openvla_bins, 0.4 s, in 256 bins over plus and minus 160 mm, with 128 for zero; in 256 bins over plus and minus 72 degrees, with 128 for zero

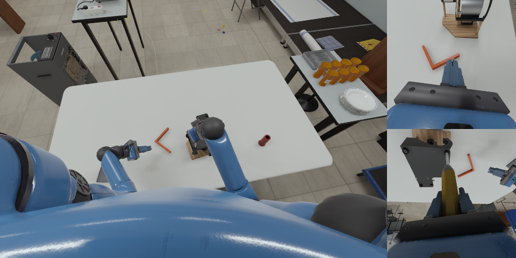R 2 13 717, -26 6 96, -83 50 -26, 36. L -256 112 902, 72 -4 69, 31 91 -27, 2. Base. Camera 977, 0 -46 -89

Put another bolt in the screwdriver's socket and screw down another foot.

128 128 128 128 128 128 72 177 98 121 126 150 104 0 128 128 128
